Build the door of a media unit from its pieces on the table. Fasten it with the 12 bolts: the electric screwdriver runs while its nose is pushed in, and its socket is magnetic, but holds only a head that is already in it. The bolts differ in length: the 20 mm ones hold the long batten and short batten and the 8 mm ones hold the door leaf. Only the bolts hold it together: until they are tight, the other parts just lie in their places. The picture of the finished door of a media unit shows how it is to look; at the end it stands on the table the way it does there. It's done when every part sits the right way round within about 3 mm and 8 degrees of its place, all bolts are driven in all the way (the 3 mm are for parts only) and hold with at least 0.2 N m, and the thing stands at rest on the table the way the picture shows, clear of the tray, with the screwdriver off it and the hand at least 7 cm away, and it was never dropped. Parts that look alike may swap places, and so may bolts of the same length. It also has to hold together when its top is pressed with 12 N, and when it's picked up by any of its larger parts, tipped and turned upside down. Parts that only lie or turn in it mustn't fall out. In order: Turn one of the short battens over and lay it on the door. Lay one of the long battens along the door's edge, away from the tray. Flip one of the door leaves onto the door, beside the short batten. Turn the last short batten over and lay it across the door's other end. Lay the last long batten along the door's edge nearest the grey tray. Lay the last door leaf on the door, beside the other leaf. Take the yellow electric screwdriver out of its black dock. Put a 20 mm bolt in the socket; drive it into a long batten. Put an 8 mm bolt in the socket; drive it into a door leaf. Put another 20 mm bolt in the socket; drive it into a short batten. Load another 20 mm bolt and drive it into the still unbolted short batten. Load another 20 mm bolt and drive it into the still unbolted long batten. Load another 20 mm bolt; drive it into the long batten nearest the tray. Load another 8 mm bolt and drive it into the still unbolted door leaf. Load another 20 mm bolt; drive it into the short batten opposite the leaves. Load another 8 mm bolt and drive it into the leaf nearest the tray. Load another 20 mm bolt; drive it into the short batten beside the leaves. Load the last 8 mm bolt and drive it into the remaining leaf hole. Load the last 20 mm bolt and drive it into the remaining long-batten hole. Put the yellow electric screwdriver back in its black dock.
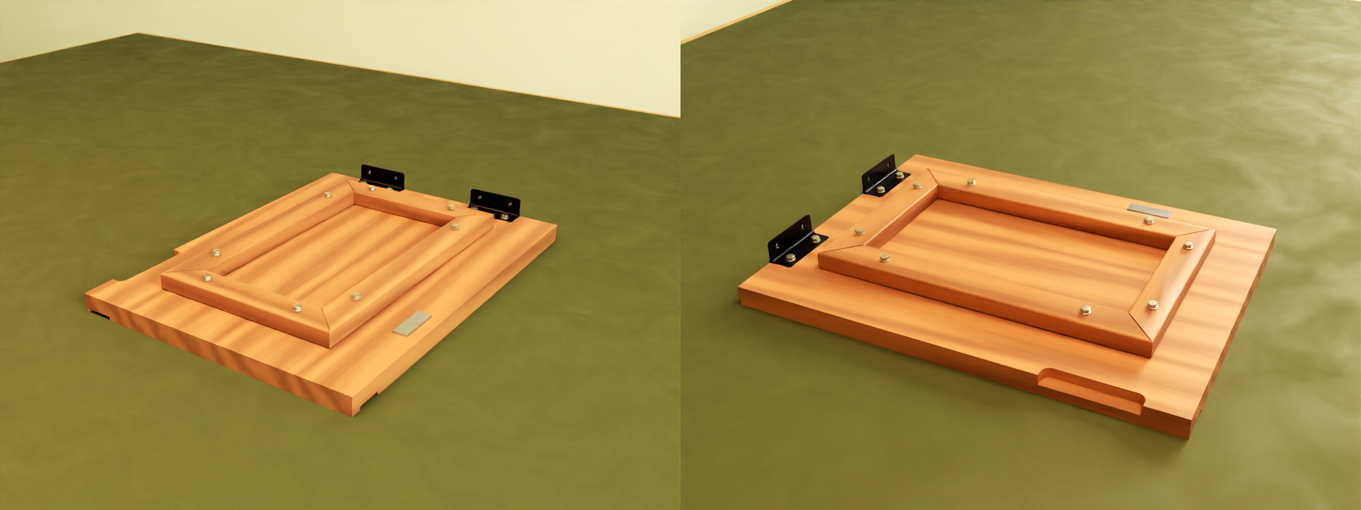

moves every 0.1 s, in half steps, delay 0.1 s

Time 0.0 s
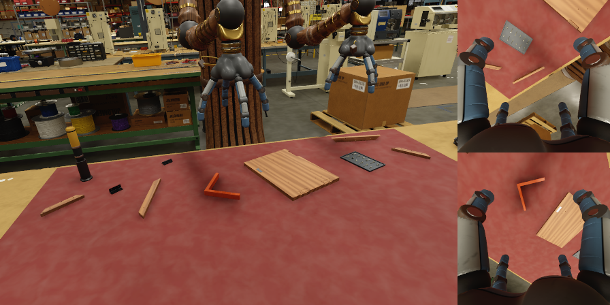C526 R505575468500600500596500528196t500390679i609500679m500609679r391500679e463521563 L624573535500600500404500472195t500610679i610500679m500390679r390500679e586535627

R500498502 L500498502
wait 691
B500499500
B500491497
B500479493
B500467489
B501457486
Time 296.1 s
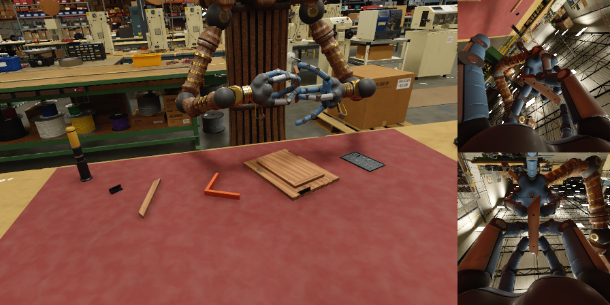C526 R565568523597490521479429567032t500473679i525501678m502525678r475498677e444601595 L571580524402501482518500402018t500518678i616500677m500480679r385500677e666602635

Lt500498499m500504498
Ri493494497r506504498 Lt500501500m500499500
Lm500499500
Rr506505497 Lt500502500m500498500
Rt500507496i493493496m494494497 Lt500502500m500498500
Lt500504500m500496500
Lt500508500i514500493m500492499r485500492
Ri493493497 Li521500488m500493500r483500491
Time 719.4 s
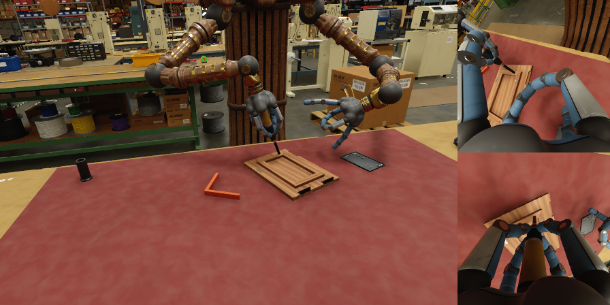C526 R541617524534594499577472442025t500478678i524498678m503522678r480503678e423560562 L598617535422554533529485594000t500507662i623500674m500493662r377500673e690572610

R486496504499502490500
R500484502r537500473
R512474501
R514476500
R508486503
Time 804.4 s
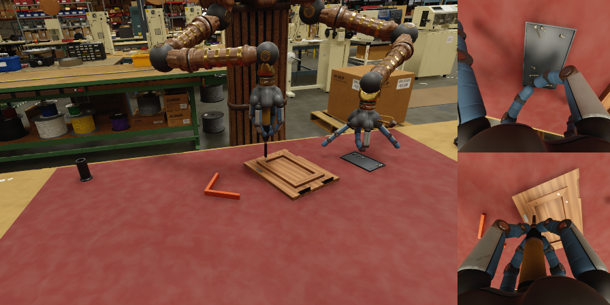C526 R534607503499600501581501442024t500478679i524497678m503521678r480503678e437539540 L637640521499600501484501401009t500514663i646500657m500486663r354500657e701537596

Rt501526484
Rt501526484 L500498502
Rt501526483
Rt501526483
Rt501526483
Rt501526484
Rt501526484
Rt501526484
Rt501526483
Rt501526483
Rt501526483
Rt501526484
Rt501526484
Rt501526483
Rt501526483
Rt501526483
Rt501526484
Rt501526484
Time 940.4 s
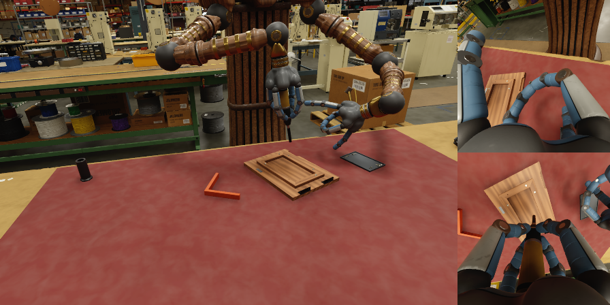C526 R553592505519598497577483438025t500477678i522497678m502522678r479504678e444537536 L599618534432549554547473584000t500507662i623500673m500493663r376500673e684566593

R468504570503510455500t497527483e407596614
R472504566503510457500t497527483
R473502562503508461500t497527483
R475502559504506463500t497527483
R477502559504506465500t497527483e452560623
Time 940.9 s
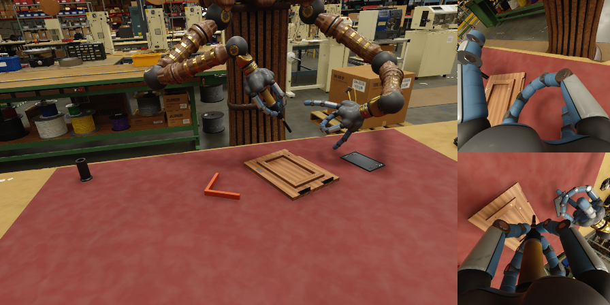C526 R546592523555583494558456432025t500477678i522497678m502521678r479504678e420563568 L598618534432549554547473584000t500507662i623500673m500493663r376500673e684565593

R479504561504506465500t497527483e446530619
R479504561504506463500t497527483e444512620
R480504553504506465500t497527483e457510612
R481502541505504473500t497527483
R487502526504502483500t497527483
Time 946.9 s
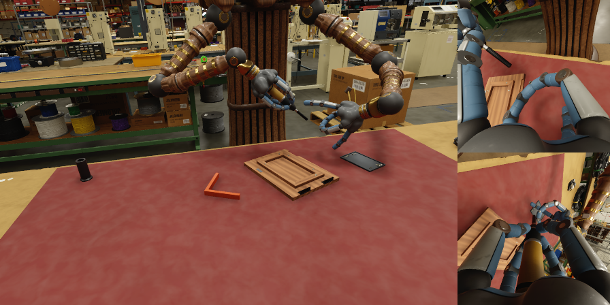C526 R565591537573568494542448425024t500477678i522497677m502521678r479504678e422576577 L598618534434548557550472582000t500507662i623500673m500493663r376500673e682565591

R524496499t497527483
R512496501t497527483
Rt497527483
Rt497527483
Rt497527483
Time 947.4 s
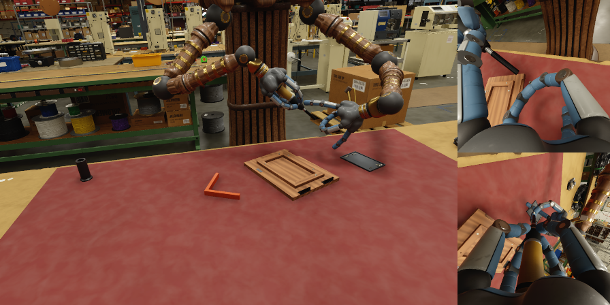C526 R570590537573568493541448425024t500477678i522497677m502521678r479504678e426577575 L598617535434548557550472582000t500507662i623500673m500493663r376500673e682565591

Rt497527483
Rt497527483
Rt497527483
Rt497527483
Rt497527483
Rt497527483
Rt497527483
Rt497527483
Rt497527483
Rt497527483
Rt497527483
Rt497527483m496467478
Rt497527483
Rt497527483i469501480
Rt497527483
Rt497527483
Rt497527483
Rt497527483
Rt497527483
Rt497527483
Rt497527483
Rt497527483
Rt497527483
Rt497527483
Rt497527483
Rt497527483
Rt497527483
Rt497527483
Rt497527483
Rt497527483
Rt497527483
Rt497527483
Rt497527483 Lm500505496
Rt497527483
Rt497527483
Rt497527483
Rt497527483
Rt497527483
Rt497527483
Rt497527483
Rt497527483
Rt497527483
Rt497527483
Rt497527483
Rt497527483
Rt497527483
Rt497527483
Rt497527483
Rt497527483
Rt497527483m497468479
Rt497527483
Rt497527483
Rt497527483
Rt497527483
Rt497527483
Rt497527483 Lt500499499
Rt497527483
Rt497527483
Rt497527483 Lt500498499
Rt497527483
Rt497527483
Rt497527483
Rt497527483
Rt497527483
Rt497527483
Rt497527483
Rt497527483 L498498502t500499499i501500500
Rt497527483 L494494503502502500500i502500499m500504497r499500499
Rt497527483m496468479 L488488503504504500500i503500498r497500498
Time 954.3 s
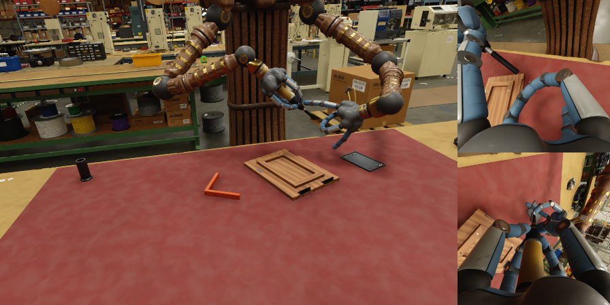C526 R570590537573568493541448425024t500477678i522497677m502521678r479504678e425577575 L598617535434548557550472582000t500507662i624500673m500493662r376500673e682565591

Rt497527483 L482482502504506500500i503500498m500503497r496500498
Rt497527483 L480480500506508497500i503500498r496500498
Rt497527483 L480482502506508497500t500499500i503500498r497500498
Rt497527483 L484486502i503500498
Rt497527482 L490490503r498500499e493492489
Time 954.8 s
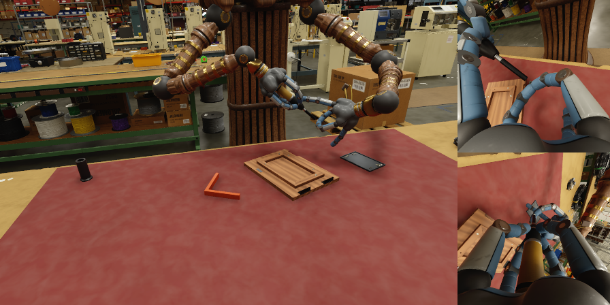C526 R570590537573568493541448425024t500477678i522497677m502521678r479504678e425577575 L594613535438547563554467578000t500507662i627500671m500493662r372500671e679563585

Rt497527482 L496492502i503500499r498500499
R500498504t497527483 L498496502
Rt497527483 L496500502r499500499
Rt497527483 L496500502i501499499
Rt496527483 L496500502i502499498
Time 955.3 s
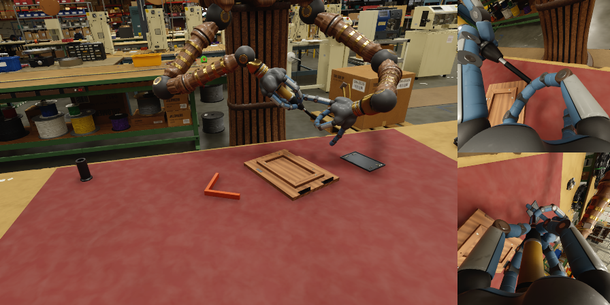C526 R570590537573568493541447425024t500478678i522497677m502521678r479504678e425577576 L592612535438546563554467577000t500507662i631501669m500493662r370500670e679562585

Rt496527483 L496498502
Rt496527483 Li500499500
Rt496527483 L496496502
Rt496527483 L496494502502502500500
Rt496527483m497468479 L496494502506508499500
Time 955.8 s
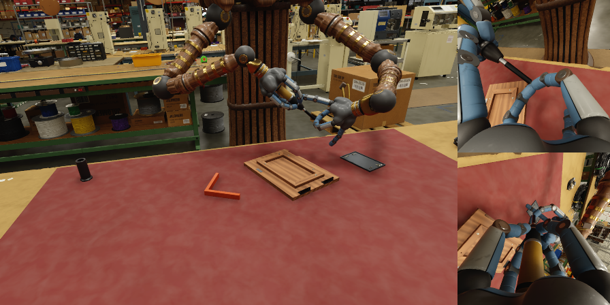C526 R569590537573568493541448425024t500477678i522497677m502521678r479504678e425576575 L592612535438546563554467577000t500507662i631500669m500492663r369500669e678562584

Rt496527483i470501481 L496496500508512499500
Rt496527483 L496498500510514499500e469482457
Rt496527483 Le484474466
Rt496527483 L498498504496494500500e518480500
Rt496527483 L501496506486480502500
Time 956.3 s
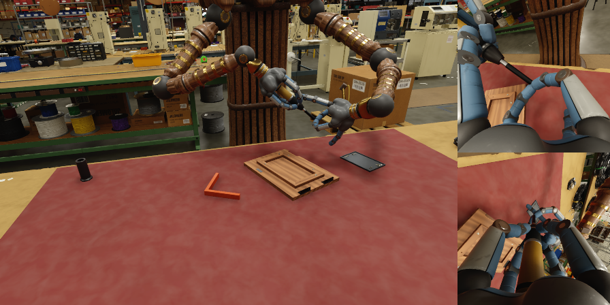C526 R569591537573568493541448425024t500477678i522497677m502521678r479504678e425577575 L592612535444542571560462570000t500507663i631500669m499492663r369500669e674559578

Rt496527483 L503496508480474500500
Rt496527483 L503496506484476500500
Rt496527483 L500498504494492501500
Rt496527483 L498500500504506502500
Rt496527483 L496500498510512499500e471488461
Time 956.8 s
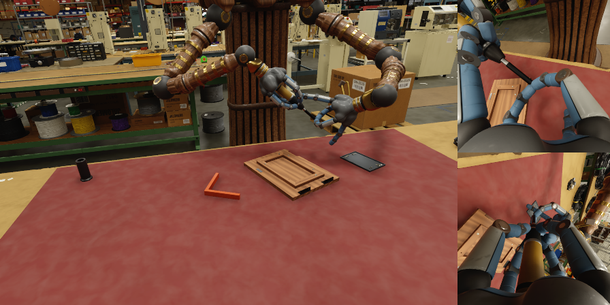C526 R570590537573568493541448425024t500477678i522497677m502521678r479504678e425577575 L592611535434549557549472582000t500507662i631500669m499492663r369500669e683560587

Rt496527483 L496498498510512499500
Rt496527483 L498498502506508499500
Rt496527483 L498498504
Rt496527483
Rt496527483 Lm501503497
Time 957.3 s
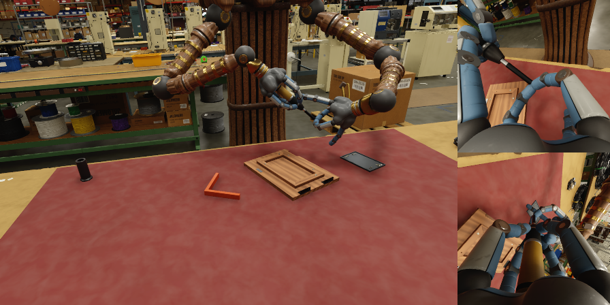C526 R569591537573568493541448425024t500477678i522497677m502521678r479504678e425577575 L592612535438546563554467577000t500507663i631500669m499492663r369500669e680558583

Rt496527483
Rt496527483
Rt496527483 Li501500499r499500500
Rt496527483 L500498502i502500499m502503498r498500499
Rt496527483 L500500502i502500498
Rt496527483 L502502502i502500498m501503498r498500499
Rt496527483 L508504501i502500498r498500498
Rt496527483 L514510500i503500498
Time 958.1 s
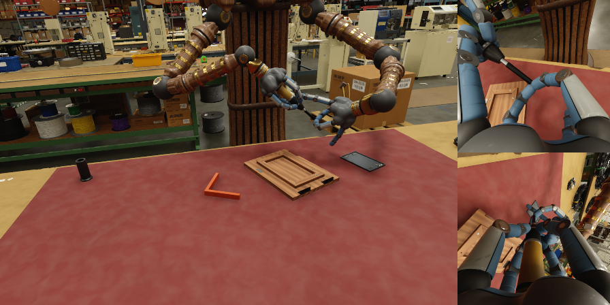C526 R570591537573568493541448425024t500477678i522497677m502521678r479504678e425577575 L592612535438546563554467577000t500507663i632500668m500492663r367500668e680558583

Rt496527483 L520516500t500500499r498500498
Rt496527483 L522518499t500499499m499501499
Rt496527483 L520518500i501500500
Rt496527483 L516514502
Rt496527482i470502481 L510508503
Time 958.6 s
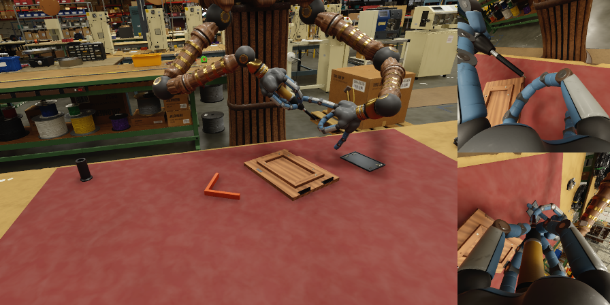C526 R570591537573568493541448425024t500477678i522497677m502521678r479504678e425577575 L597616534438546563554467577000t500507662i636500666m500493662r364500666e680560584

Rt496527482 Li501500499
Rt496527483 Li502500498
Rt496527483 L500498502
Rt496527483 Li499500500
Rt496527482
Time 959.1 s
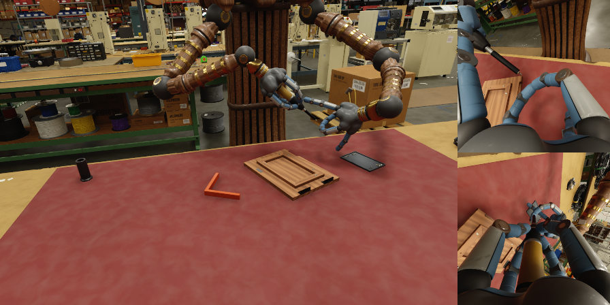C526 R570591537573568493541448425024t500478678i522497677m502521678r479504678e425577575 L598617534438546564554467577000t500507662i638500664m500493662r364500665e680560584

Rt496527482
Rt496527483
Rt496527483
Rt496527482
Rt496527482
Rt496527482
Rt496527483m496468479
Rt496527483
Rt496527482
Rt496527482
Rt496527482
Rt496527483
Rt496527483
Rt496527482
Rt496527482
Rt496527482
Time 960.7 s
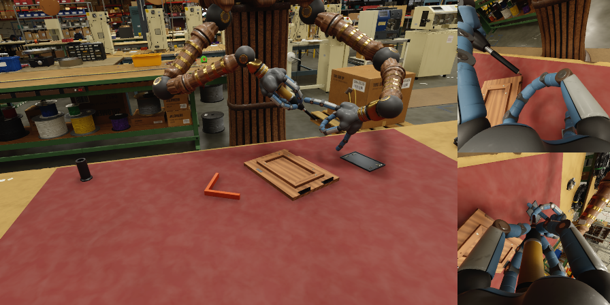C526 R570591537573568493541448425024t500477678i522497677m502521678r479504678e425577575 L598617534438546564554467577000t500507662i636500665m500493662r364500665e680560584

Rt496527483
Rt496527483
Rt496527483
Rt496527482
Rt496527482
Rt496527482
Rt496527483
Rt496527483
Rt496527483
Rt496527482
Rt496527482
Rt496527482
Rt496527483
Rt496527483
Rt496527483i470501481
Rt496527482
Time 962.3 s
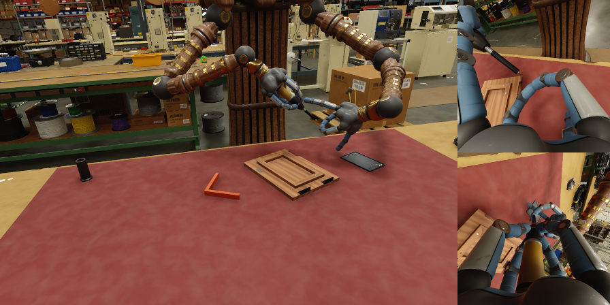C526 R570591537573568493541448425024t500477678i522497677m502521678r479504678e425577575 L598617534438546564554467577000t500507662i636500665m500493662r364500665e680560584

Rt496527482
Rt496527482
Rt496527483
Rt496527483
Rt496527483
Rt496527482
Rt496527482
Rt496527482
Rt496527483
Rt496527483
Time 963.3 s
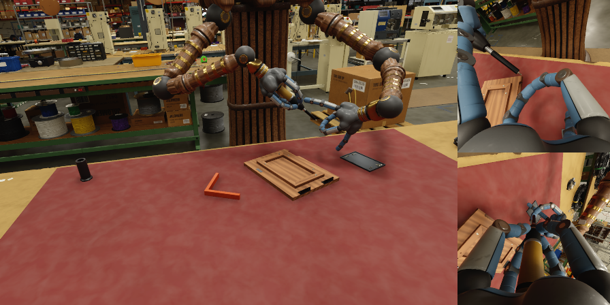C526 R570591537573568493541448425025t500477678i522497677m502521678r479504678e425577575 L598617534438546564554467577000t500507662i636500665m500493662r364500665e680560584

Rt496527482
Rt496527482
Rt496527482
Rt496527482
Rt496527482
Rt496527483
Rt496527483
Rt496527483
Rt496527482
Rt496527482
Rt496527483
Rt496527483
Rt496527483
Rt496527483
Rt496527483
Rt496527483
